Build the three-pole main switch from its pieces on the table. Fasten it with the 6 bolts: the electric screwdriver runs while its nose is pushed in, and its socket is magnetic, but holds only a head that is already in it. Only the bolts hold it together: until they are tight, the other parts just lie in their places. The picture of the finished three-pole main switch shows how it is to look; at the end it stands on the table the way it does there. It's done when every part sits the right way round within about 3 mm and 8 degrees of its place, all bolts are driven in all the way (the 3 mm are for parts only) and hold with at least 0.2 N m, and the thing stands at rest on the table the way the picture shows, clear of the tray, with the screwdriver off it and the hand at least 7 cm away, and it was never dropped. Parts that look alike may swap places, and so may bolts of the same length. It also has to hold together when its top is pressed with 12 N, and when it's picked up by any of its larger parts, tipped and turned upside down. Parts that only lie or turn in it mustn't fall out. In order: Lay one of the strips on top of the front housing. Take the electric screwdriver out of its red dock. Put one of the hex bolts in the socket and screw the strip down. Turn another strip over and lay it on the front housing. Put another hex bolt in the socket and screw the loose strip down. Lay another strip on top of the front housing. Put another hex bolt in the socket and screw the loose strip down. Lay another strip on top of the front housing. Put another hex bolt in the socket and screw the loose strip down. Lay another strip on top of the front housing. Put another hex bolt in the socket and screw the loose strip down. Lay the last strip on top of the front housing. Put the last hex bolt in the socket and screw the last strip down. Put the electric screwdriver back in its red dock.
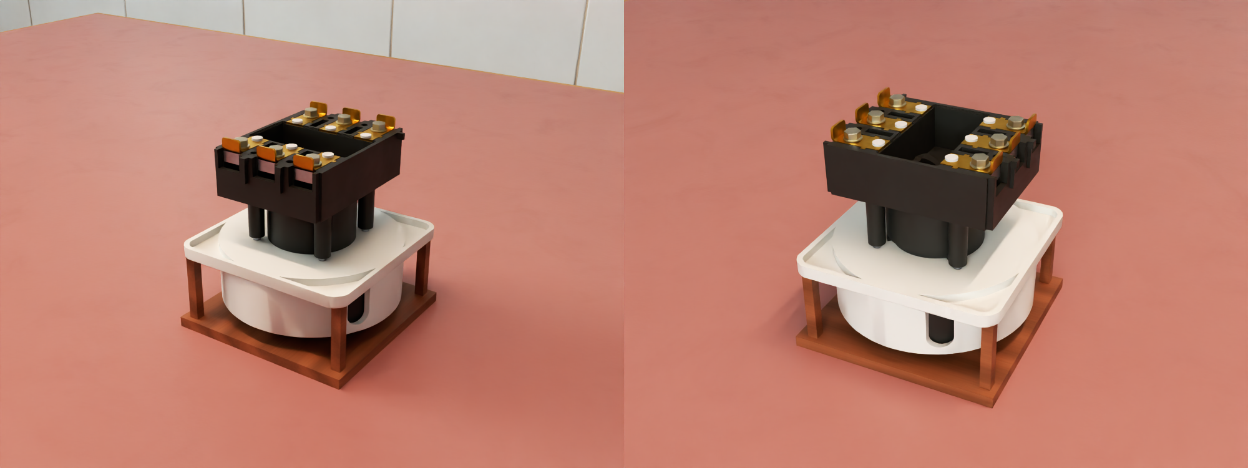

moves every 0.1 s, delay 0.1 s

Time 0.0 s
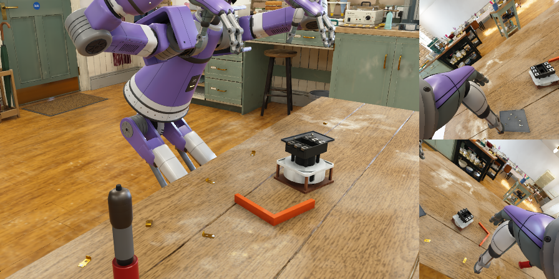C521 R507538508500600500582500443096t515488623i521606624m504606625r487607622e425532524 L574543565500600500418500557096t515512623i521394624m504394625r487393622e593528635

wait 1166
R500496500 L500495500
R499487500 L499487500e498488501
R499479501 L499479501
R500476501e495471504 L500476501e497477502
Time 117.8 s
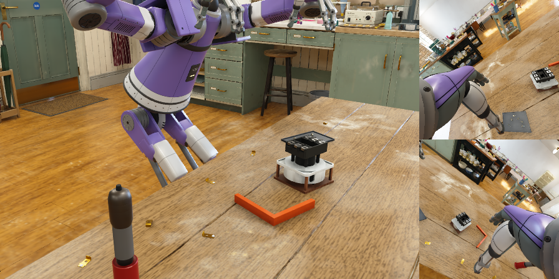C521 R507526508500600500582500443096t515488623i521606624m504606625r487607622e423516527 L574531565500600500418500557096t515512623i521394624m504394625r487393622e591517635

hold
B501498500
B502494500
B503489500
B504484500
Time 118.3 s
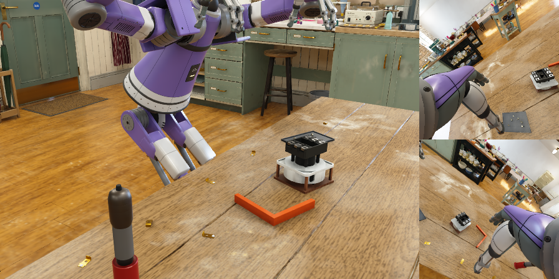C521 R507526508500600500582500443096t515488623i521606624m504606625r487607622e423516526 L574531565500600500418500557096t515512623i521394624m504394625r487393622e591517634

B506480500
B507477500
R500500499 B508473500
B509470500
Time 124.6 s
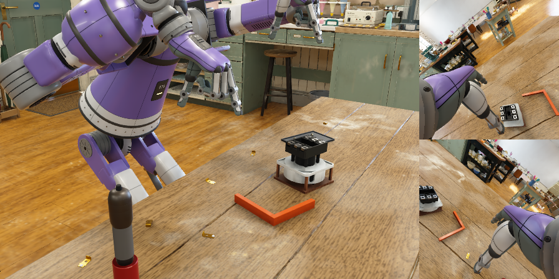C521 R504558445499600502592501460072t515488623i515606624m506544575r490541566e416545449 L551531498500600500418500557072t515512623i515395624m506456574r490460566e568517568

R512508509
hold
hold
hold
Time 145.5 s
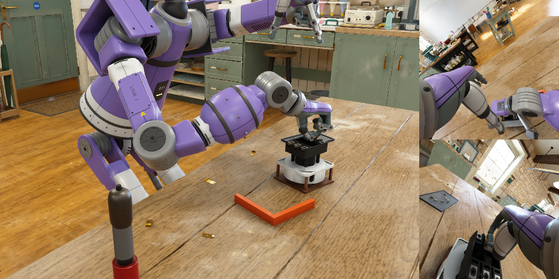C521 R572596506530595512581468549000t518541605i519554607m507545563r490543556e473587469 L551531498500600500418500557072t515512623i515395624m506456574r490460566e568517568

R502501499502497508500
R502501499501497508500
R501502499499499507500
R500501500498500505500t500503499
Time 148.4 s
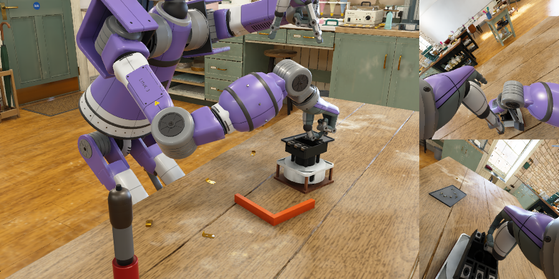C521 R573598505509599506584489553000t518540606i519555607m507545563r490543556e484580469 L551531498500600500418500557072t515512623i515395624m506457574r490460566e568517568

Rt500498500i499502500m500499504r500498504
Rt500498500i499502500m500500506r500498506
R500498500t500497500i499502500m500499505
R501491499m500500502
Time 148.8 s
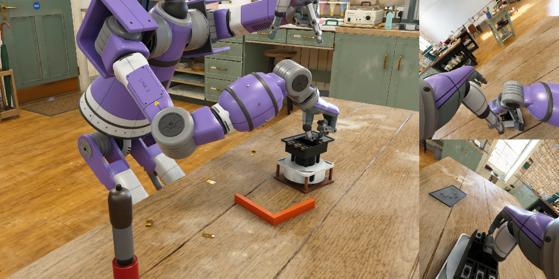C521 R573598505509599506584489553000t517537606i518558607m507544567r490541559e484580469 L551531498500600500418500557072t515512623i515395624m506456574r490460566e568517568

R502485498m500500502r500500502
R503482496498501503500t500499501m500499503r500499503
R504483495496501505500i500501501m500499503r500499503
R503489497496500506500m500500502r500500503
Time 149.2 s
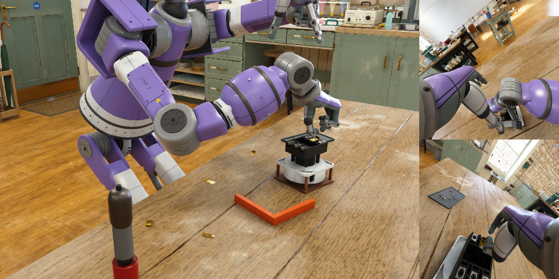C521 R573592504507600505584491553001t517535606i518559607m507543570r490541563e486577468 L551531498500600500418500557072t515512623i515395624m506457574r490460566e568517568

R502494499497500505500m500500502
Rr500500501
Rm500501502
hold
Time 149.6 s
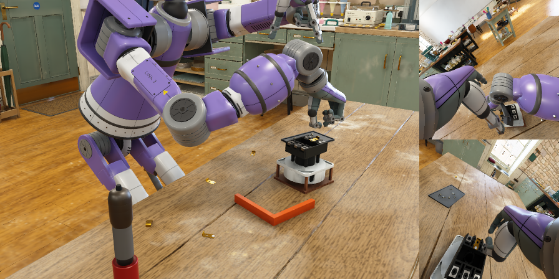C521 R574589503501600500585499553002t517534607i518560608m507543573r490540566e490572468 L551531498500600500418500557072t515512623i515395624m506456574r490460566e568517568

hold
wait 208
Rt510504502i500503500m499501503r500500501
Rt532518500i501509499m499506514r500502508
Rt544534491i503514498m498516525r498511523
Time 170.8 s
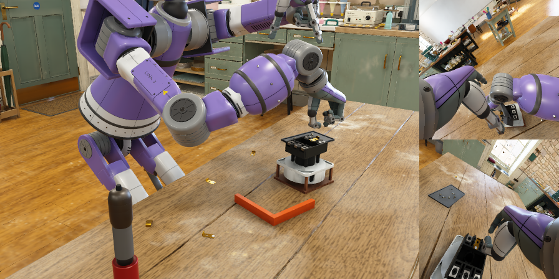C521 R574589503501600500585499553002t524536608i518562608m506544577r490540567e490572469 L551531498500600500418500557072t515512623i515395624m506456574r490460566e568517568

Rt536546478i503513497m499529528r497525532
Rt516545471i503508498m499532521r497529527
Rt500528480i502507499r498525515
Rt499510491m500512503r500514506
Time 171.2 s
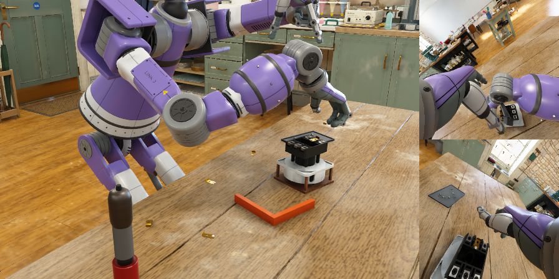C521 R574589503501600500585499553000t570588584i522576605m504577609r487567602e490572468 L551531498500600500418500557072t515512623i515395624m506456574r490460566e568517568

Rt496504499r500508502
Rt498502500
hold
hold
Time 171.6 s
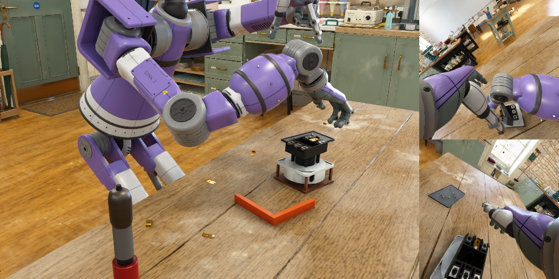C521 R574589503501600500585499553000t565595580i523580605m504584611r487578606e490572468 L551531498500600500418500557072t515512623i515395624m506456574r490460566e568517568

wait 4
R496497499
R489490498
R479481493
R469474488499499500500
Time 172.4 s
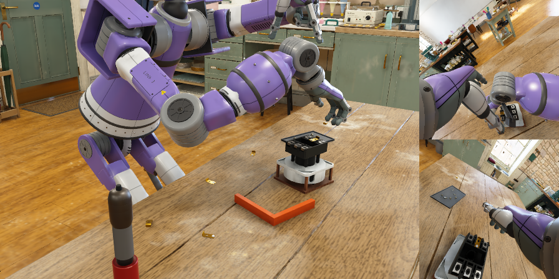C521 R571586503501600500585499553000t564595580i523580605m504584611r487578606e489572467 L551531498500600500418500557072t515512623i515395624m506456574r490460566e568517568

R463471483497499499500e477488478
R461471480495500499500
R461473477494501498500
R461474475494500498500
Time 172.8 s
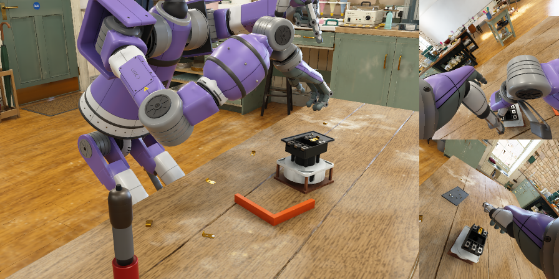C521 R555574495504600495585500553000t564595580i523580605m504584611r487578606e480568459 L551531498500600500418500557072t515512623i515395624m506456574r490460566e568517568

R462476474493500498500
R462476472492500497500
R461477471491500497500
R462478471491500497500
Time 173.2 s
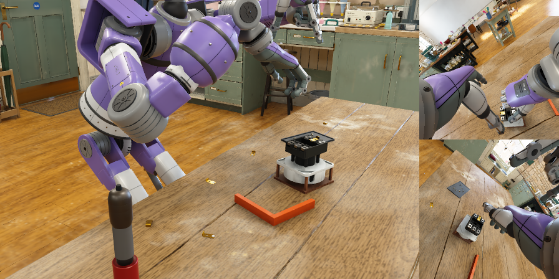C521 R539564483509598484585501553000t564595580i523580605m504584611r487578606e467563451 L551531498500600500418500557072t515512623i515395624m506456574r490460566e568517568

R463480470491500497500
R463482468491500496500
R463484467490500496500
R463485465489501496500
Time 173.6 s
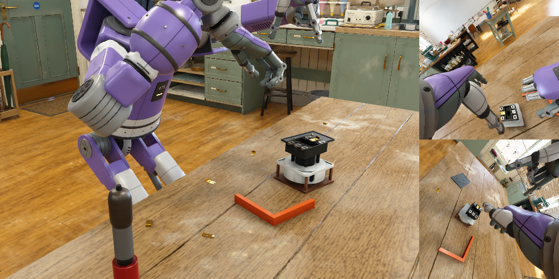C521 R524555469515595471585503553000t564595580i523580605m504584611r487578606e450557446 L551531498500600500418500557072t515512623i515395624m506456574r490460566e568517568

R464488464489501496500
R466491462489501496500
R469495463489500496500
R476498469490500496500
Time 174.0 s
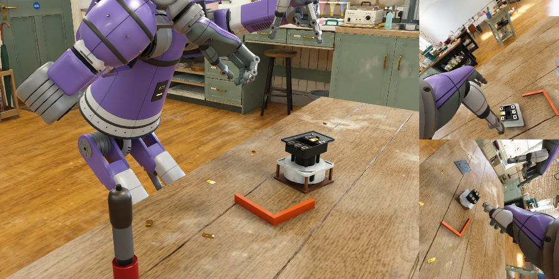C521 R509550453521587456586505551000t564595580i523580605m504584611r487578606e426551446 L551531498500600500418500557072t515512623i515395624m506456574r490460566e568517568

R480499472491500496500e471504512
R480502470490500496500
R477507462488501495500
R476511457487501495500
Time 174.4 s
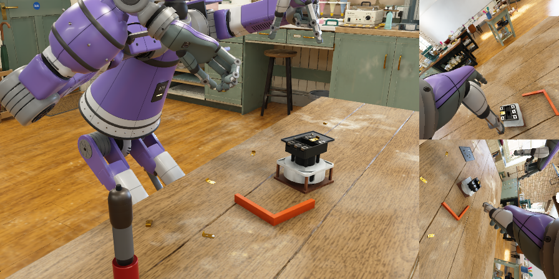C521 R501550439527578444586507551000t564595580i523580605m504584611r487578606e413554452 L551531498500600500418500557072t515512623i515395624m506456574r490460566e568518568

R477517456486501495500
R481522456485502495500
R484526456485502494500
R487529457486501495500
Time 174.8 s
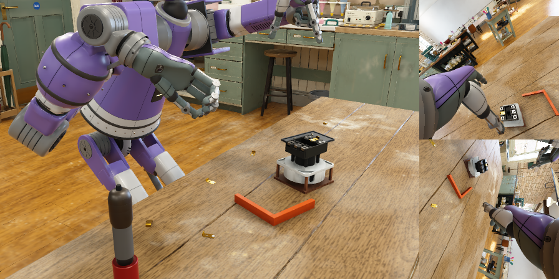C521 R492557420533563429587509548000t564595580i523580605m504584611r487578606e413574460 L551531498500600500418500557072t515512623i515395624m506456574r490460566e568517568

R490533459486501495500
R492536460486501494500
R493538461486501494500
R493537462487501495500
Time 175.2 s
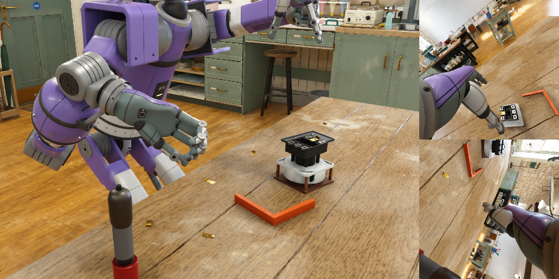C521 R488570401537544418588511546000t564595580i523580605m505584611r487578606e413587470 L551531498500600500418500557072t515512623i515395624m506456574r490460566e568517568

R491535465490501496500e511515513
R489528470494501498500
R488519478497500499500
R490510488
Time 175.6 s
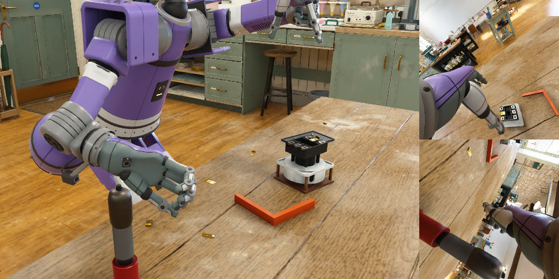C521 R483582387538532413589512543000t564595580i523580605m505584611r487578606e416594476 L551531498500600500418500557072t515512623i515395624m506456574r490460566e568517568

R495503495
hold
hold
hold
hold
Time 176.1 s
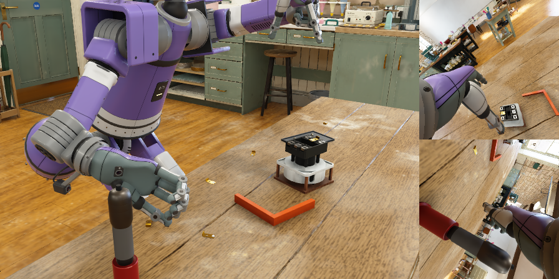C521 R481584385538531413589512544000t564595580i523580605m505584611r487578606e416593476 L551531498500600500418500557072t515512623i515395624m506456574r490460566e568517568

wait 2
R496501497
R491502492
R486502487
R484501485
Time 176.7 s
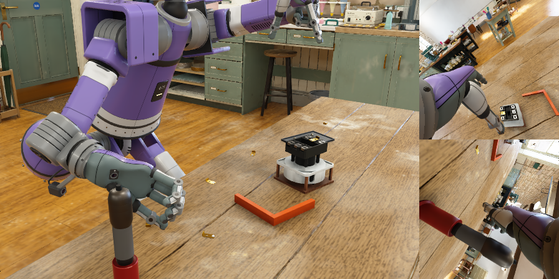C521 R479584383538531413589512544000t564595580i523580605m504584611r487578606e416593475 L551531498500600500418500557072t515512623i515395624m506456574r490460566e568517568

R484501484
R484502484
R486502486500501500500
R488501489
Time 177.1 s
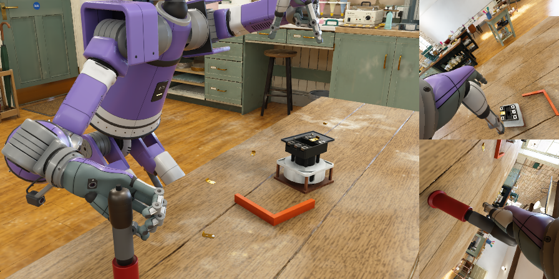C521 R472585376538531413589512544000t564595580i523580605m505584611r487578606e415590472 L551531498500600500418500557072t515512623i515395624m506456574r490460566e568517568

R492501493
hold
hold
Ri500497499m500496499r500497499
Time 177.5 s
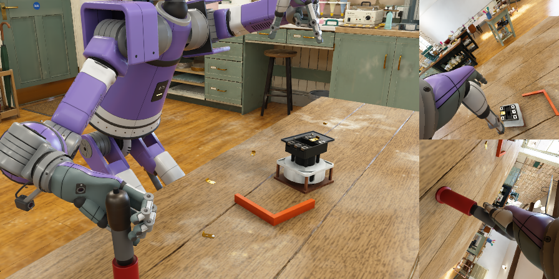C521 R469585374538531413589512543000t564596580i523580605m504584611r487578606e415588470 L551531498500600500418500557072t515512623i515395624m506456574r490460566e568517568

Ri500487493m500485492r501486492
hold
Ri500496498m500487491r501488491
Ri500505503m500489490r500490490
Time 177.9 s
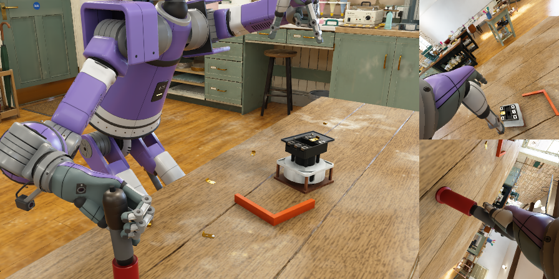C521 R469585374538531413589512543000t565596579i523570600m505570603r488565598e415588471 L551531498500600500418500557072t515512623i515395624m506456574r490460566e568517568

Rm500490489r500491490
Rr500492489
Ri500497498m501499499r500499499
Ri500495497m501498498r500499498
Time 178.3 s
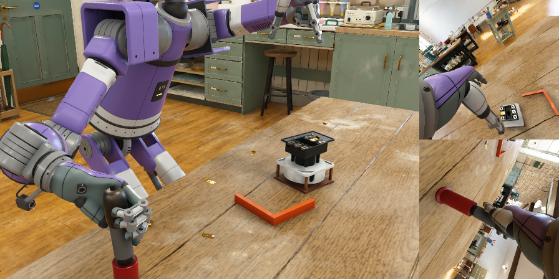C521 R470585374537532413589512543000t565596579i523575603m504560593r488555586e415588471 L552531498500600500418500557072t515512623i515395624m506456574r490460566e568517568

R499499499i500495497m500498497r500498498
Ri500494496m500497496r500498497
Ri500494496m500497495r500498496
Ri499494495m500497495r500498496
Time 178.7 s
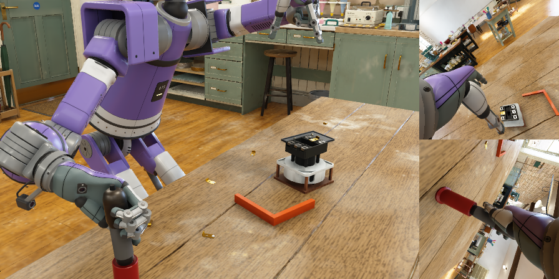C521 R470585374537532413589513543000t565596579i523568598m505559593r488554586e415588470 L552531498500600500418500557072t515512623i515395624m506456574r490460566e568517568

Ri499494495m500497495r500498496
Rr500498497
R499492499m501497496r500498497
R500482499i500496497r500498497
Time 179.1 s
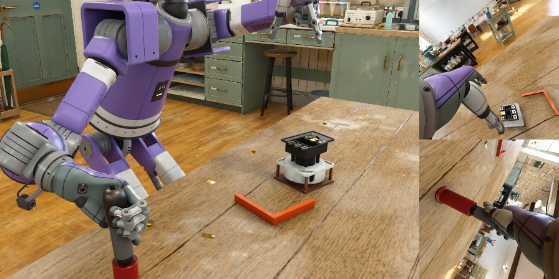C521 R470585374537532413590513543000t565597578i522564596m504556591r488552584e415588470 L552531498500600500418500557072t515512623i515395624m506456574r490460566e568517568

R502471500m500497496r500498497
R503467501i500496497r500498497
R504465500m500498495r500498497
R504466499i500496497m500498495r500498496
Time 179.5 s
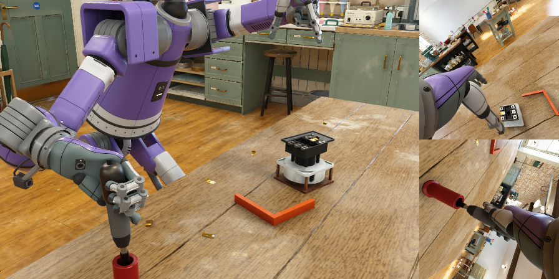C521 R470574373537531413590513543000t565596579i522560595m505553590r488549583e414584467 L551531498500600500418500557072t515512623i515395624m506456574r490460566e568517568

R504469500i500496496m500498495
R503472500m500498495r500499496
R502481500t499500501i500497496m500498495r500499496
Ri500497496m500498495r500499496
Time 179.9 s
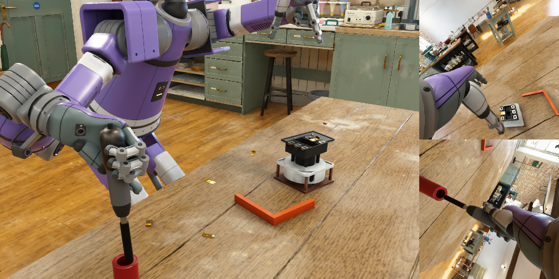C521 R472561373537531413589513543000t565596579i522557594m505551589r488547582e413578463 L551531498500600500418500557072t515512623i515395624m506456574r490460566e568517568

Ri500497496m500498495r500499496
Ri501497496m500498495r500499496
R500499500i501497496m500498495r500499496
Ri500497496m500498495r500499496
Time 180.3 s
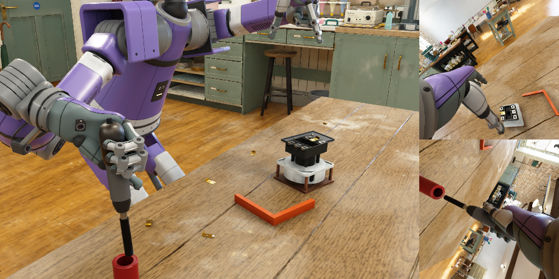C521 R472560373538531413589513543000t565596579i522555593m505549588r488545580e413577462 L551531498500600500418500557072t515512623i515395624m506457574r490460566e568517568

Ri499497496m500498494r500499496
Ri500497496r500499496
Ri501497496m500498494r500499495
hold
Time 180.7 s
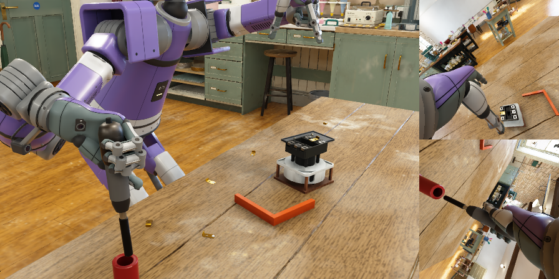C521 R472560373538531413589512543000t565596579i521553592m505546586r489543579e413577462 L551531498500600500418500557072t515512623i515395624m506456574r490460566e568517568

Ri500497496m500499494r500499495
Rm500499494
Ri500497496m500499494
Ri500497496m500499494r500500495
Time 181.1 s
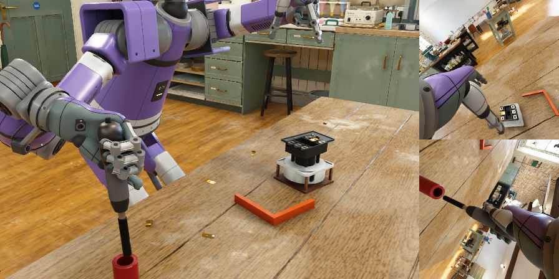C521 R472560373538531413589512543000t565596579i522551591m505545585r489541578e413577462 L551531498500600500418500557072t515512623i515395624m506456574r490460566e568517568

Rm500499494
Ri500497496r499500495
Rm500499494
Ri500497496r500500495
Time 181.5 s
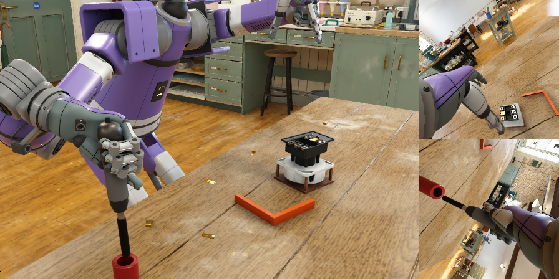C521 R472560373538531413589512543000t565596579i522549590m505543585r489540577e413577462 L551531498500600500418500557072t515512623i515395624m506456574r490460566e568517568

Rm500499493r500500495
Ri500497495
Rr500500495
Rm500499493r500500495
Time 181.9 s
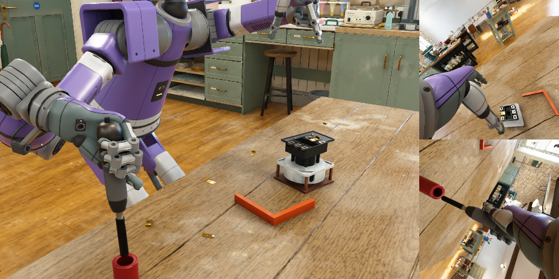C521 R472560373538531413589512543000t565596579i522547589m505542584r489538576e413577462 L551531498500600500418500557072t515512623i515395624m506457574r490460566e568517568

Ri500497495r500500495
Rr499500494
Rm500500493
Ri500498495
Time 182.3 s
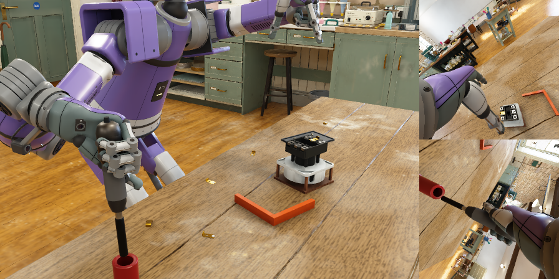C521 R472560373538531413589512543000t565596579i522546588m506540583r489537575e413577462 L551531498500600500418500557072t515512623i515395624m506456574r490460566e568517568

Ri500498495m500500493r500501494
hold
Ri500498495r500501494
Ri500498495m499500493
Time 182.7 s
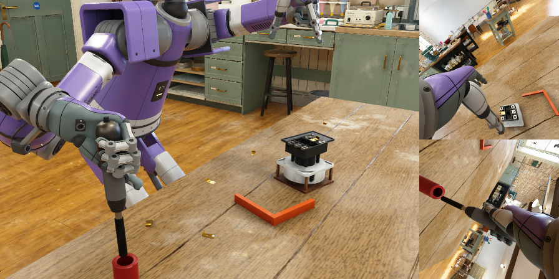C521 R472560373538531413590512543000t565596579i521545588m506539582r489536574e413577462 L551531498500600500418500557072t515512623i515395624m506456574r490460566e568517568

Rr499501494
Ri500498495
Ri500498495m500500493r499501494
hold
